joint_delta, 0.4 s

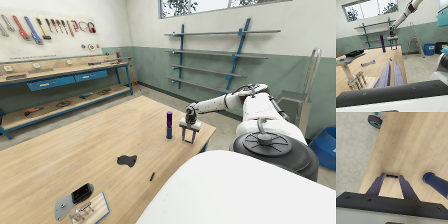R joints 66 90 -99 82 -85 57 -107, 314 -612 18, 0 -1 -100, 99 14 0, 55. L joints 12 40 -46 99 -54 48 -99, 341 -9 99, 0 -99 -13, -100 0 0, 11. Torso joints 384. Base. Head -56 33. Camera 120 -74 613, 47 -70 -54, -83 -56 0

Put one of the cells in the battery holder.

R496496497496503495498496 B500500500 E501500
